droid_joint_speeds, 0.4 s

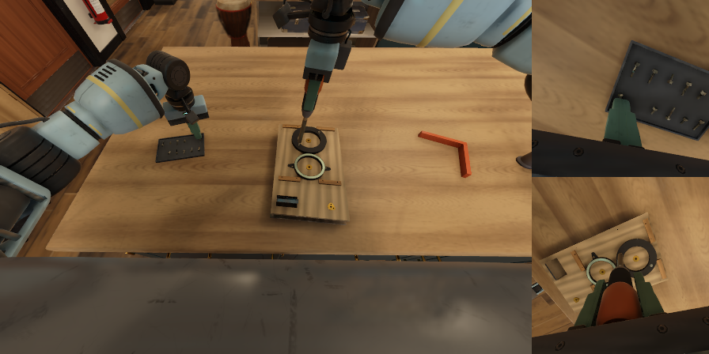R joints 131 22 -89 81 -81 95 -15, 568 -95 206, 0 2 -100, 97 -26 0, 37. L joints 102 28 -71 67 71 -92 53, 633 230 19, 0 -1 -100, -32 95 -1, 0. Torso joints 348. Base. Camera 201 1 473, 51 1 -86, 1 -100 0

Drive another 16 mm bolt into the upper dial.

[0.00, 0.00, 0.00, 0.00, 0.00, 0.00, 0.00, 1.00, 0.00, 0.00, 0.00, 0.00, 0.00, 0.00, 0.00, 0.86, 0.000, 0.000, 0.000, 0.000]
